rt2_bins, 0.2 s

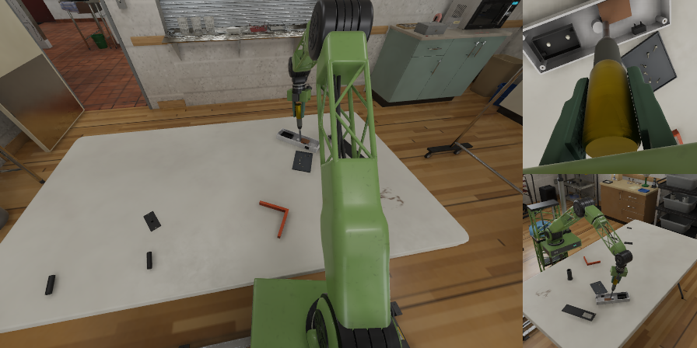R 960 29 167, -22 -11 -97, -50 -84 21, 34. Base. Head 2 48. Camera 19 197 747, 67 2 -74, 3 -100 0

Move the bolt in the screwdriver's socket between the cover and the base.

0 129 132 127 122 132 128 255 128 128 128 128 128
